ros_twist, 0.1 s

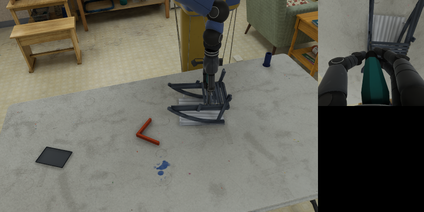R 904 -303 236, -2 1 -100, -97 24 2, 17, tips 0 -23 176, 15 16 177, -15 18 177. Base. Camera 1864 -687 1038, -74 11 -66, 20 98 -7

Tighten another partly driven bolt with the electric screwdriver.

twist: {linear: {x: 0.000, y: 0.000, z: 0.000}, angular: {x: 0.00, y: 0.00, z: 0.00}}
gripper: {position: 0.003}
thumb: {thumb_x: 0.000, thumb_y: 0.000, thumb_z: 0.000}
index: {index_x: 0.000, index_y: 0.000, index_z: 0.000}
middle: {middle_x: 0.000, middle_y: 0.000, middle_z: 0.000}
cmd_vel: {linear: {x: 0.000, y: 0.000}, angular: {z: 0.00}}
